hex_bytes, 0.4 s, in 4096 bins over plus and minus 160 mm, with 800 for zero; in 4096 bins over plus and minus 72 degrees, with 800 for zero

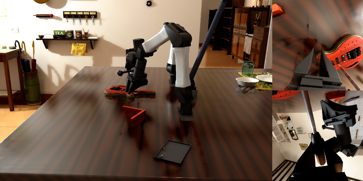R -44 332 1614, -37 9 -92, 93 0 -38, 27. L -42 445 1483, -20 98 7, -49 -16 86, 24. Camera 1262, 0 28 96, 100 -1 0

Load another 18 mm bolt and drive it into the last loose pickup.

8488048018007FE7FCC63800800800800800800AF0
